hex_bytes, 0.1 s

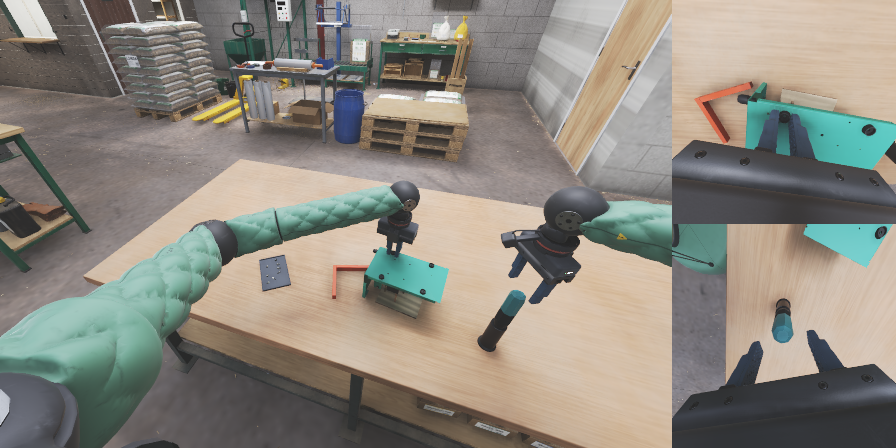R 424 505 401, 0 100 0, -13 0 99, 62. L 180 627 634, 0 100 1, 87 0 -49, 16. Base. Camera 761, 0 63 78, 100 0 0

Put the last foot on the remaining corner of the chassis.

8008008008008008006EA800800800800800800C22800800800
